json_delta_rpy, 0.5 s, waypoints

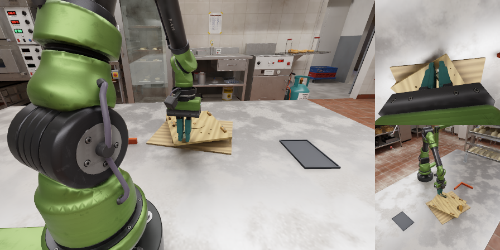R 304 -125 49, -5 2 -100, 20 98 1, 12. Camera -174 -122 314, 90 -2 -43, -3 -100 -1

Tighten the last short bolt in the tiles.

{"arm": {"position": {"x": 0.1, "y": -1.5, "z": -0.2}, "rotation": {"roll": -0.4, "pitch": -0.3, "yaw": 14.2}}}
